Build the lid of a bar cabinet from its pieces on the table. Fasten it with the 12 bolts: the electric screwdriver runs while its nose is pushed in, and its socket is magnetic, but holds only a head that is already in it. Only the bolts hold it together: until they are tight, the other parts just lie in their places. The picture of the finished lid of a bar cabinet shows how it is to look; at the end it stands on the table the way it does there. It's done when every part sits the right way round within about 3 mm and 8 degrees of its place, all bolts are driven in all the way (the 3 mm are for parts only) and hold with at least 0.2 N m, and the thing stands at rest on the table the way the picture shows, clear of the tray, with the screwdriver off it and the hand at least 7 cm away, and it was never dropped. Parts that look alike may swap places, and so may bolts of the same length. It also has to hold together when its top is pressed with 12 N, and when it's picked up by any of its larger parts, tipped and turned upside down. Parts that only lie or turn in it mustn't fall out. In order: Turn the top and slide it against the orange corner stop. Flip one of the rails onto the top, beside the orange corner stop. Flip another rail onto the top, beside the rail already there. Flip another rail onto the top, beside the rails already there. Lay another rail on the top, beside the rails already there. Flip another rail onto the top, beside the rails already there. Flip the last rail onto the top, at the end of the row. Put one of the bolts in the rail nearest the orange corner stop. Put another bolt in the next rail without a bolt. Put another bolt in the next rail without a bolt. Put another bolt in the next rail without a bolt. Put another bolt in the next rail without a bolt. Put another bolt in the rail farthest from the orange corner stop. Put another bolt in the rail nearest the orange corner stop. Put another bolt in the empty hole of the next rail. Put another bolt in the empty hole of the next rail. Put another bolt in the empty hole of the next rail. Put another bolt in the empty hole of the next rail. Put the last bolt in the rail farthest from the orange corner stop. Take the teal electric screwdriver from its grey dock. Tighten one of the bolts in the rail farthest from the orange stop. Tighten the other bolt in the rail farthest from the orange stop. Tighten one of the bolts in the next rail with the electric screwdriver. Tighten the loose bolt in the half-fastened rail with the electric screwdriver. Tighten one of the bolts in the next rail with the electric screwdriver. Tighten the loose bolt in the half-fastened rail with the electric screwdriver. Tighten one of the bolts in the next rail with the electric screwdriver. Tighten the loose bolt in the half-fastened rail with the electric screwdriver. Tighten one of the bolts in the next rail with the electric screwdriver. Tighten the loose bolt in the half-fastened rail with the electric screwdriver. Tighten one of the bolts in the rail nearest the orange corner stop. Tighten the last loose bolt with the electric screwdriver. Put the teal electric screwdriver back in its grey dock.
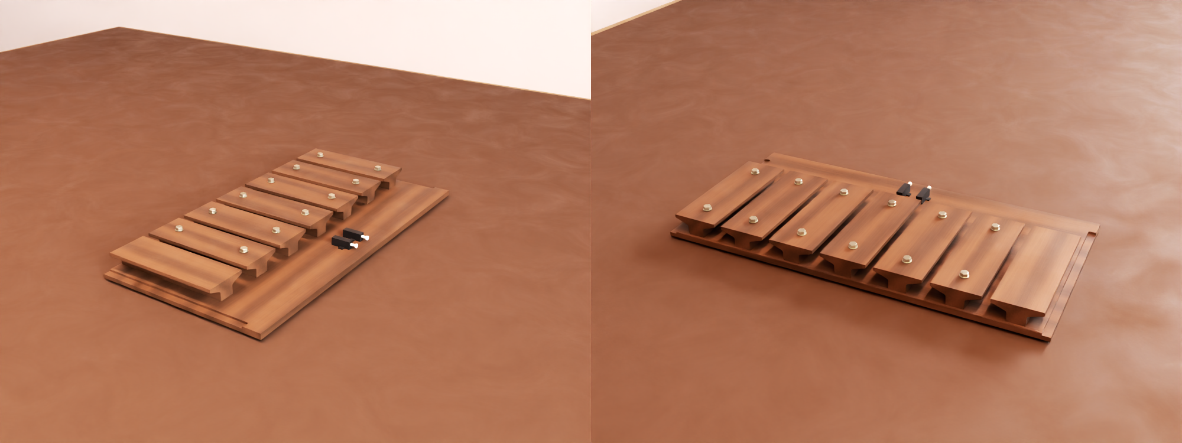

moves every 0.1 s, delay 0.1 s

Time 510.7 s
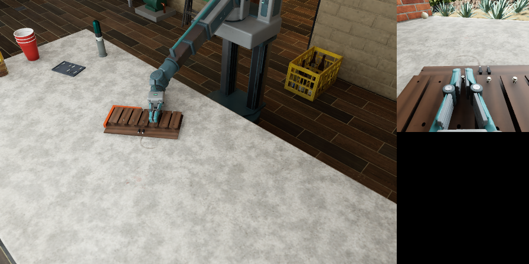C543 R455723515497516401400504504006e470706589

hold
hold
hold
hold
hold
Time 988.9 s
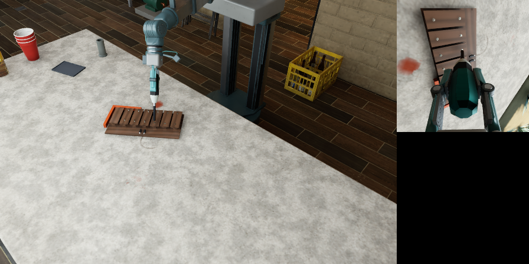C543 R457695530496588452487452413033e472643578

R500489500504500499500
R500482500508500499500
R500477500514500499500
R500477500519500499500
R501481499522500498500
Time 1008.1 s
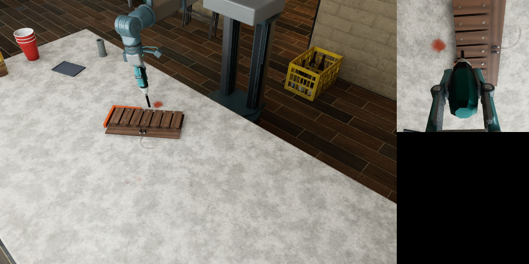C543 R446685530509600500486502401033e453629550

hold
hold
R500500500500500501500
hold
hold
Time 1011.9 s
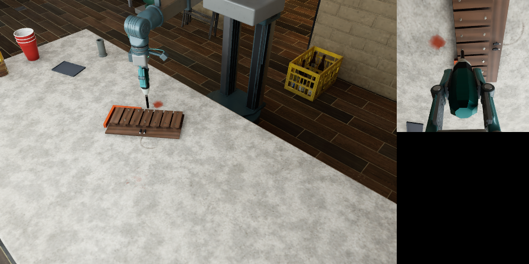C543 R447687530500600500486500401033e460630551

R501504500
R500503500
R500502500
R500502500
R500501500
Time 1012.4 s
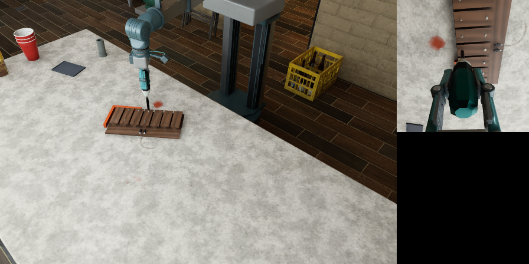C543 R448689531500600501486501401033e460632551

R500501500
hold
R500501500
hold
R500501500
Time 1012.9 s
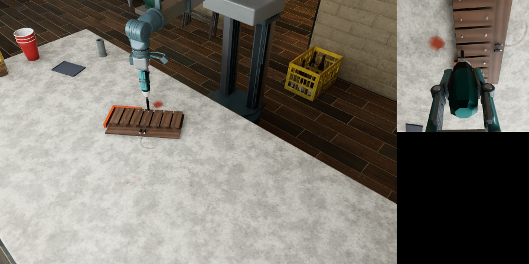C543 R448690531500600501486501401033e460633551

R500499500
hold
hold
hold
hold
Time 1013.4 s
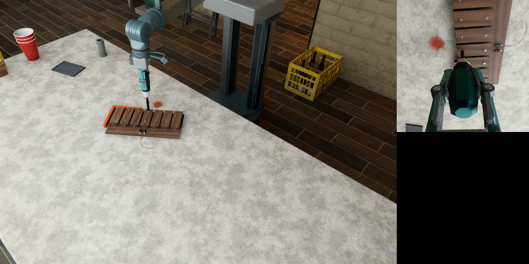C543 R448690530500600501486501401033e460633551

hold
hold
hold
hold
hold
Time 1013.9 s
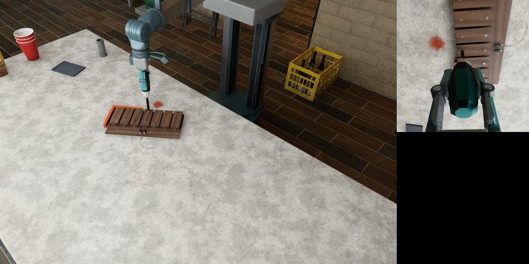C543 R448690530500600501486501401033e460633551

hold
R500499501499500500500
hold
R500500501498500500500
R499500501
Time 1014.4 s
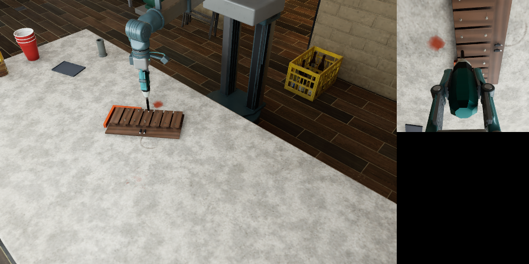C543 R447690531500600500486500401033e460633552

R499501501
R499502501
R500503501
R500504501
R500505500
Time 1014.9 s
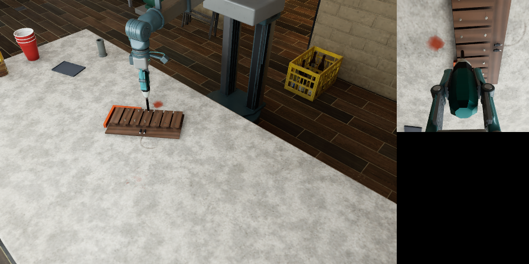C543 R447690531500600498486498401033e460634553

R500505500
hold
hold
hold
hold
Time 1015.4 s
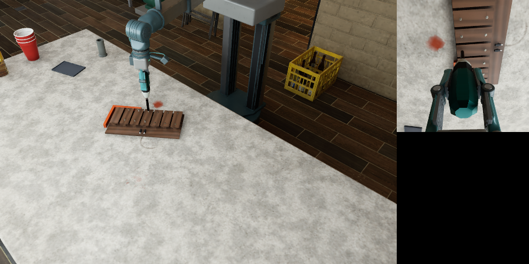C543 R447691531500600499486499401033e460634553

hold
hold
hold
hold
hold
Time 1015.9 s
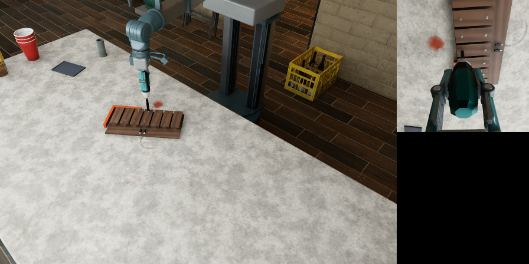C543 R447691531500600499486499401033e460634553

hold
hold
hold
hold
hold
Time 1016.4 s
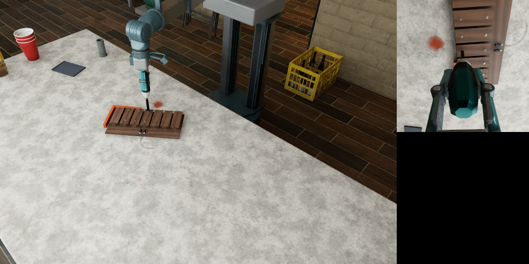C543 R447691531500600499486499401033e460634553

R500503499501500499500
R500504498502500499500
hold
R500504499
R500504500
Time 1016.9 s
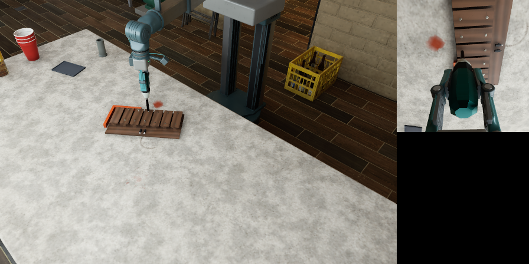C543 R447691531500600500486500401033e460635552

R500505500
hold
hold
R500505500
hold
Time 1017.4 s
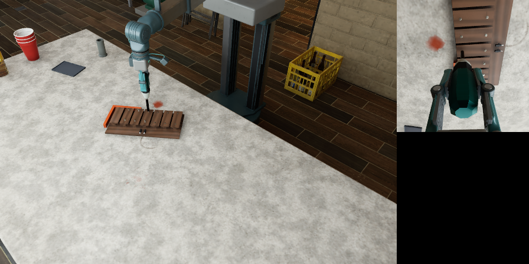C543 R447692530500600500486500401033e460635551

R500506499
hold
hold
R500505500
R500506500
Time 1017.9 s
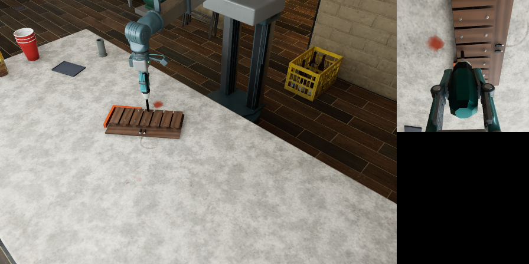C543 R447692530501600500486501401033e460635551

hold
R500506500
R500507500
hold
hold
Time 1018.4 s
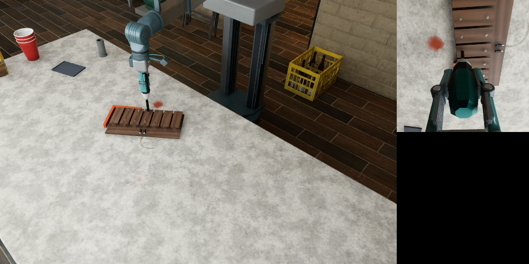C543 R447692530500600500486500401033e459636551

R501507499
hold
R501508500
R500508500
hold
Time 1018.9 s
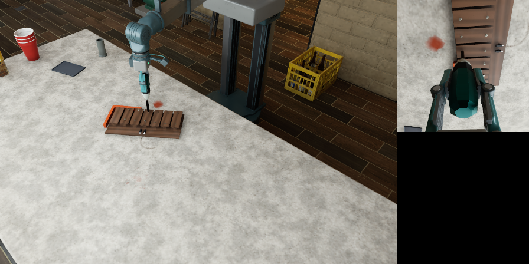C543 R447693530500600500486500401033e460636551

R500509500
hold
hold
R500509500
R500510500
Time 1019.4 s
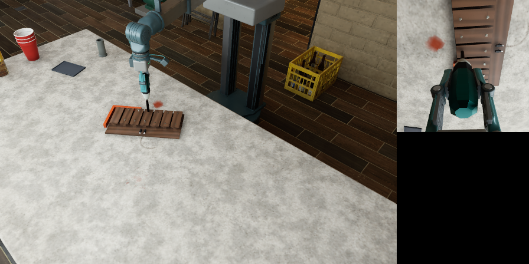C543 R447693531500600500486500401033e460636551

hold
R500510499
hold
hold
hold
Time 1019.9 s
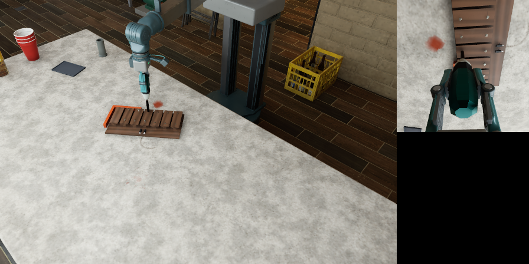C543 R447693531500600500486500401033e460636551

hold
hold
hold
hold
hold
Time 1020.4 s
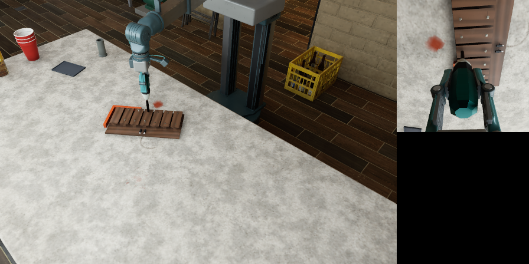C543 R447693530500600500486500401033e460636551

hold
hold
hold
hold
hold
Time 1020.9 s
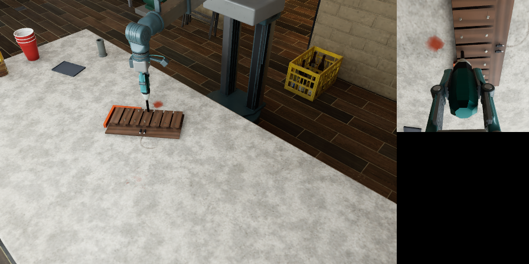C543 R447693531500600500486500401033e460636551

hold
hold
hold
hold
hold
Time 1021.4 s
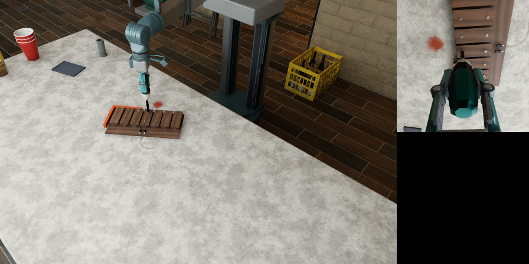C543 R447693531500600500486500401033e460636551

hold
hold
hold
hold
hold
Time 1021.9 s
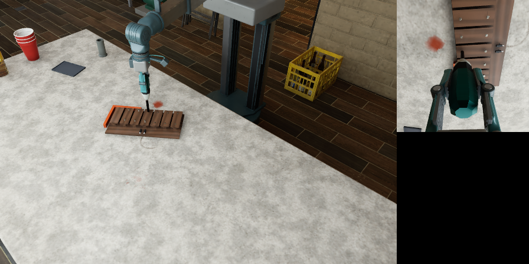C543 R447693531500600500486500401033e460636551

hold
hold
hold
hold
hold
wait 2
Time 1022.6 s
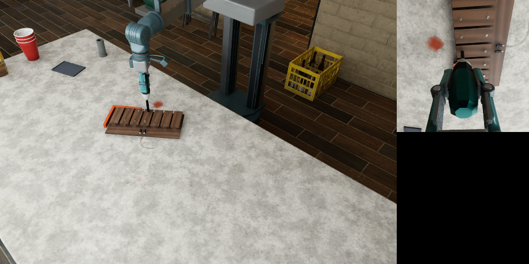C543 R447693531500600500486500401033e460636551

hold
hold
hold
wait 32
R500505500
R499498500
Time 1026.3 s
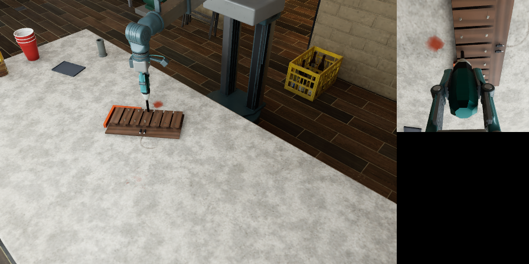C543 R447693531500600500486500401033e460636551

R499496495504500499500
R499497487509500498500
R498501479516500498500
R498502475519500498500
R498503474520501497500
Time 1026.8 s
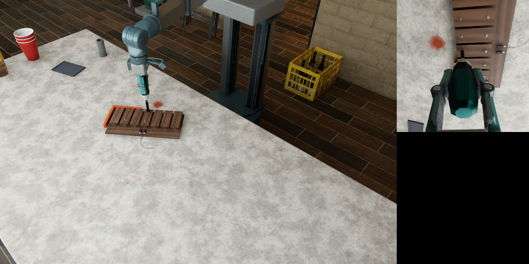C543 R446692525502599516487516402033e457636537

R497505475520501497500
R497507475520500497500
R497509476520500497500
R497507481516500498500
R498504488
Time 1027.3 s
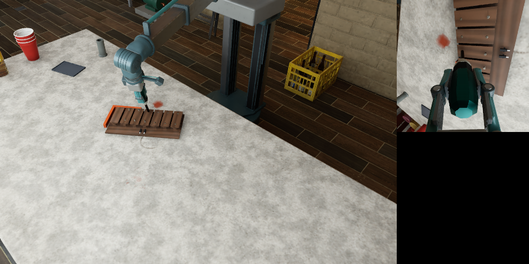C543 R445695515507589545487545412033e453643511

R499499495
R501496499
R501495500
hold
hold
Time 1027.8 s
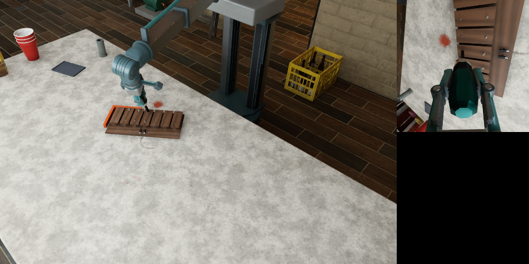C543 R445695513507588547487547413033e452644509

hold
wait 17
R500495500499500500500
R500487500496500500500
R501480500491500501500
R501476499485500502500
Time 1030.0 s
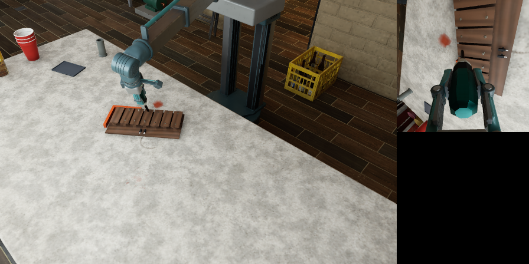C543 R445693513507589545487545412033e452642509

R501477499480500503500
R500481500478500503500
R499486501477500503500
R499490501478500502500
R499495501480500502500
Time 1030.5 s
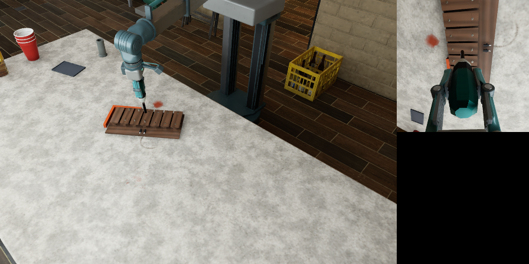C543 R445685513503598517486517403033e455630523

R500501500485500502500
R501504500491500501500
R500503500496500501500
R500501500
hold
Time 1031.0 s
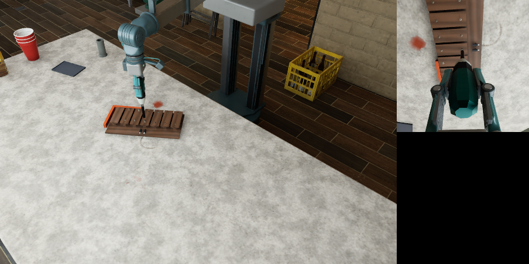C543 R445686513501600500486500401033e457630535

hold
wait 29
R500500501499500500500
R500501502499500499500
R499503503
R499504502499500499500
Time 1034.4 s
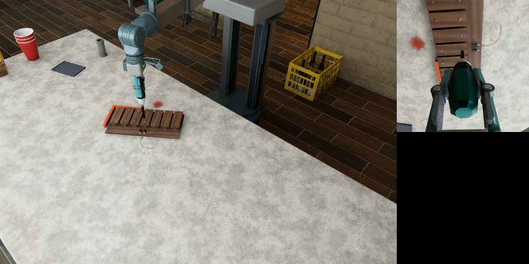C543 R445686514501600499486500401033e457630535

R499505501
R500505500
R500504500
R500503500
R500502500
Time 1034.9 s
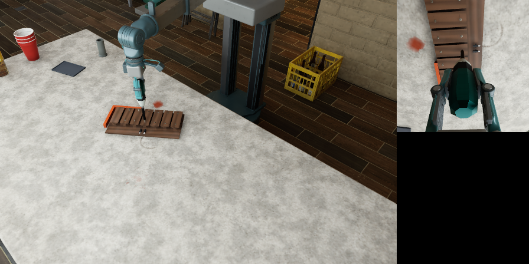C543 R445689514502600499486499401033e456632536

R500501500
R500501500
hold
R500501501
hold
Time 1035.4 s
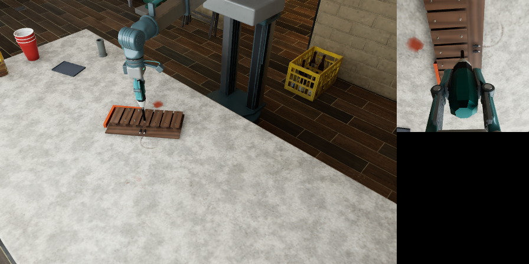C543 R445690514502600499486499401033e456633536

R500501501
R500499500
hold
hold
hold
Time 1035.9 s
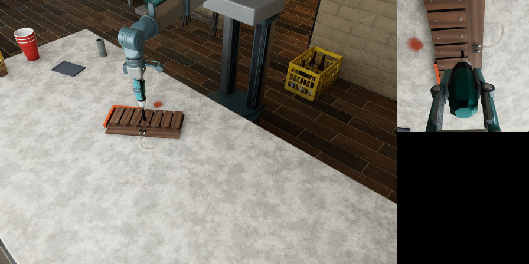C543 R445690514502600499486499401033e456633536

hold
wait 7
R500499500500500501500
R500500500
R501501500
R501502500
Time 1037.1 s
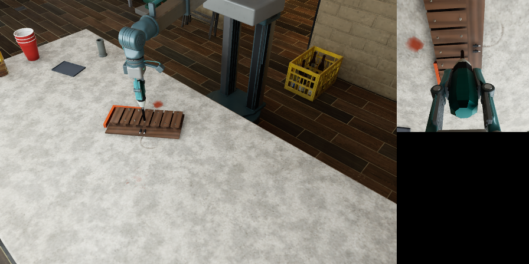C543 R445690514501600499486499401033e456633536

R501503500
R500504500
R500505500
R500505500
R500505500
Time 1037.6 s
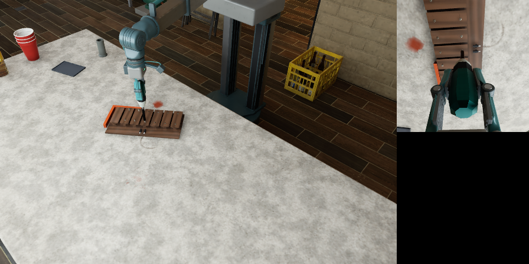C543 R445690514501600499486499401033e457634536

R500506499
hold
hold
hold
R500504500
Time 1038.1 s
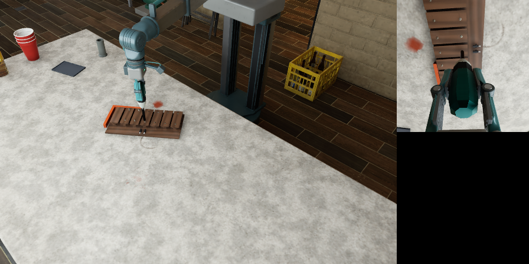C543 R445691514500600499486499401033e457634536

hold
hold
hold
hold
hold
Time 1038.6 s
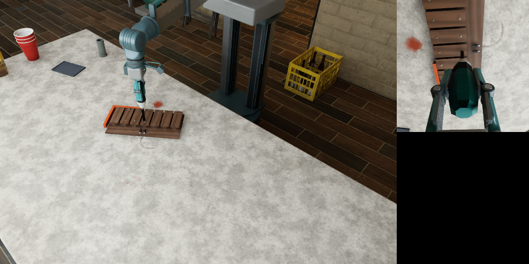C543 R445691514500600498486498401033e457634536

hold
hold
hold
hold
hold
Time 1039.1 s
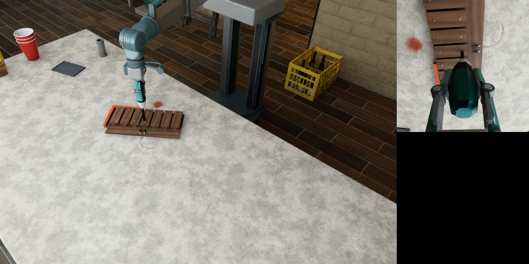C543 R445691514501600499486499401033e457634536

hold
hold
hold
hold
hold
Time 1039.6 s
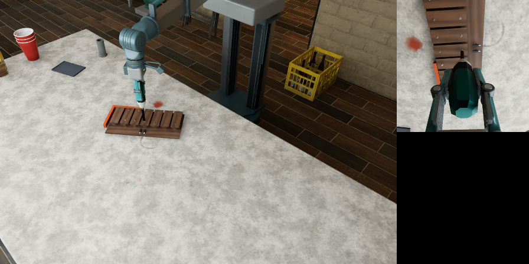C543 R445691514500600499486499401033e457634536

hold
hold
hold
hold
hold
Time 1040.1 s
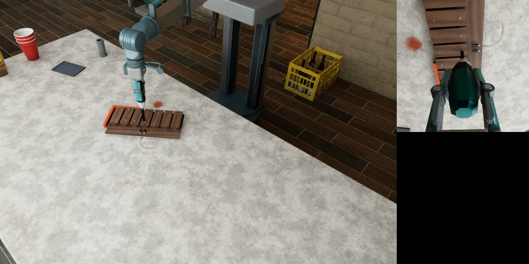C543 R444691514500600499486499401033e457634536

hold
hold
hold
hold
hold
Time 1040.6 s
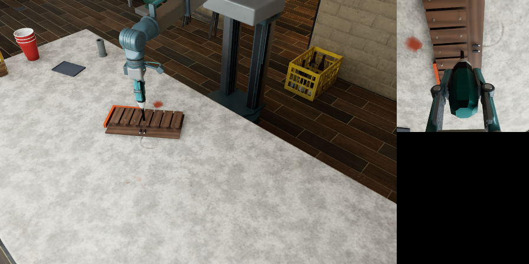C543 R444691514500600499486499401033e457634536

hold
hold
hold
hold
hold
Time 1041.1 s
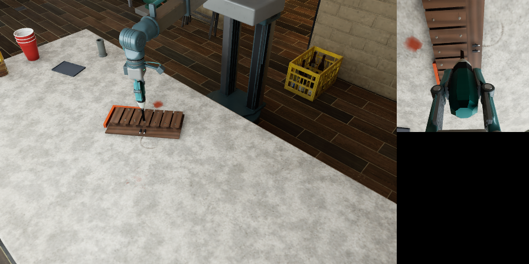C543 R444691514500600499486499401033e457634536

hold
hold
hold
hold
hold
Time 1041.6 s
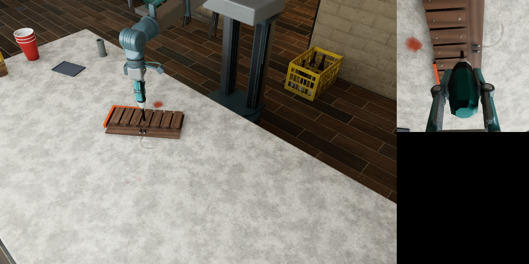C543 R445691514500600498486498401033e457634536

hold
hold
hold
hold
hold
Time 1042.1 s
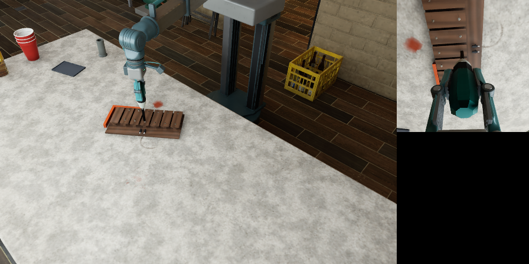C543 R445691514501600498486498401033e457634536

hold
hold
hold
hold
hold
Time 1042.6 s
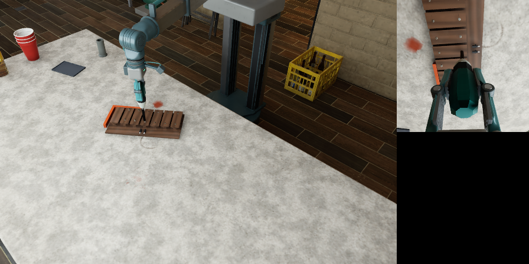C543 R445691514500600498486498401033e457634536

hold
hold
hold
hold
hold
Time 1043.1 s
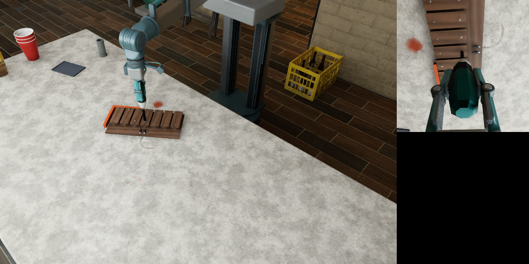C543 R445691514501600498486498401033e457634536

hold
hold
hold
hold
hold
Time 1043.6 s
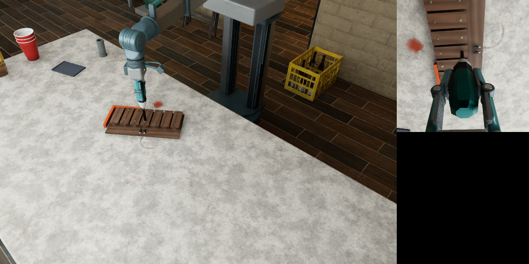C543 R445691514502600499486499401033e456634536

hold
hold
hold
hold
hold
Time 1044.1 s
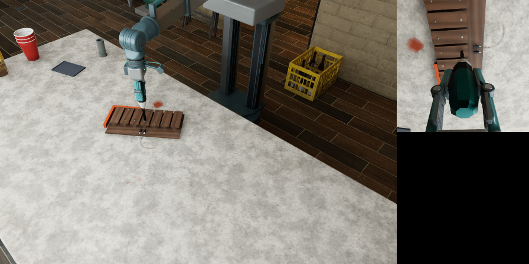C543 R445691514501600499486499401033e457634536

hold
hold
hold
hold
hold
